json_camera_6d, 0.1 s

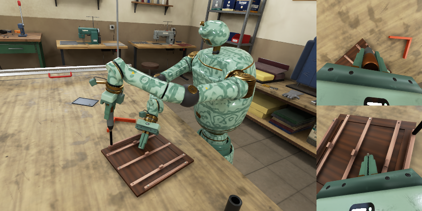R -79 193 885, -30 91 -29, -93 -22 28, 2. L -212 38 806, -28 83 48, 23 -43 87, 30. Base. Camera 598, 8 -89 -45
{"right": {"position": [-0.079, 0.193, 0.885], "rotation": [-0.190, -0.357, -0.915, -0.934, -0.221, 0.280], "gripper": 0.002}, "left": {"position": [-0.212, 0.038, 0.806], "rotation": [-0.932, -0.357, 0.071, 0.231, -0.430, 0.873], "gripper": 0.030}, "base": [0.000, 0.000, 0.000]}

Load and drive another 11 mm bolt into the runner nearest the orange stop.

{"right": {"position": [-0.080, 0.194, 0.886], "rotation": [-0.191, -0.353, -0.916, -0.934, -0.221, 0.281], "gripper": 0.000}, "left": {"position": [-0.211, 0.030, 0.802], "rotation": [-0.931, -0.358, 0.072, 0.231, -0.427, 0.874], "gripper": 0.000}, "base": [0.000, 0.000, 0.000]}
